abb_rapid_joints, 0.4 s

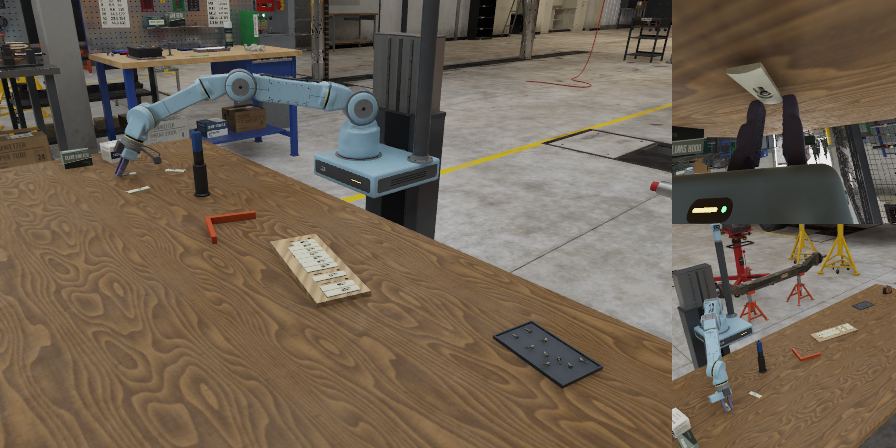R joints 29 74 2 40 2 44 -42, 786 -348 22, 51 -7 -86, 12 99 0, 19. Torso joints 455. Base. Camera 1266 1353 551, -58 -71 -40, -78 63 0
MoveAbsJ [28.8,73.8,2.4,40.0,1.9,44.4,-41.9], vmax, fine, tool0;
g_MoveTo 18.8;
Set_torso [455.1];
Set_base [0.0,0.0,0.0];

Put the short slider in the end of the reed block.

MoveAbsJ [27.2,66.4,0.6,43.7,0.3,48.7,-40.1], vmax, fine, tool0;
g_MoveTo 13.0;
